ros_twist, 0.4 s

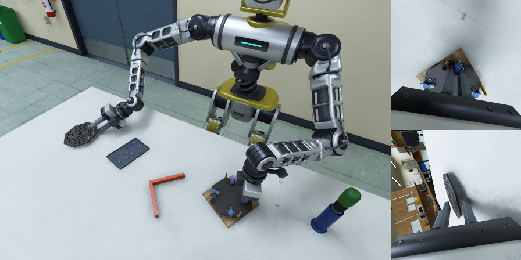R 445 -527 30, 65 -60 -47, -34 32 -88, 27. L 446 161 36, 1 0 -100, 96 29 1, 11. Base. Camera 842 157 658, -66 -32 -68, -47 88 4

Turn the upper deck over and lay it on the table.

right_twist: {linear: {x: 0.023, y: -0.020, z: 0.018}, angular: {x: 0.00, y: 0.00, z: 0.00}}
right_gripper: {position: 0.027}
left_twist: {linear: {x: 0.000, y: 0.000, z: 0.000}, angular: {x: 0.00, y: 0.00, z: 0.00}}
left_gripper: {position: 0.000}
cmd_vel: {linear: {x: 0.000, y: 0.000}, angular: {z: 0.000}}
